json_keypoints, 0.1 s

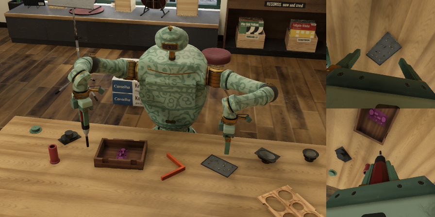R 663 -313 255, 1 -1 -100, 73 69 0, 31. L 539 311 120, -1 0 -100, 100 0 -1, 110. Base. Camera 1925 230 1089, -86 -13 -50, -16 99 1
{"right": {"points": [662.6, -311.9, 374.9, 644.6, -330.4, 254.9, 682.0, -295.0, 254.9]}, "left": {"points": [540.9, 311.6, 239.8, 604.3, 311.5, 118.9, 474.3, 311.5, 120.6]}, "base": [0.0, 0.0, 0.000]}

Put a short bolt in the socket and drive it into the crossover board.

{"right": {"points": [662.3, -311.9, 376.2, 655.4, -319.6, 256.2, 670.3, -305.6, 256.2]}, "left": {"points": [553.4, 317.3, 227.0, 618.0, 317.4, 106.8, 488.0, 317.4, 107.3]}}
